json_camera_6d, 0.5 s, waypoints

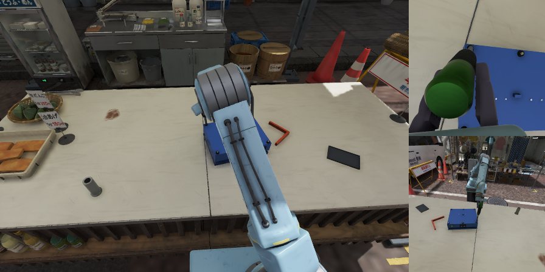R 12 -138 908, -7 10 99, 82 -56 12, 32. Base. Camera 806, 0 -69 -72
{"arm": {"position": [0.012, -0.138, 0.908], "rotation": [-0.564, -0.825, 0.039, 0.822, -0.557, 0.116], "gripper": 0.032}, "base": [0.000, 0.000, 0.000]}

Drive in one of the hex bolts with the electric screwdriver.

{"arm": {"position": [0.013, -0.135, 0.906], "rotation": [-0.574, -0.818, 0.044, 0.817, -0.568, 0.104], "gripper": 0.000}, "base": [0.000, 0.000, 0.000]}
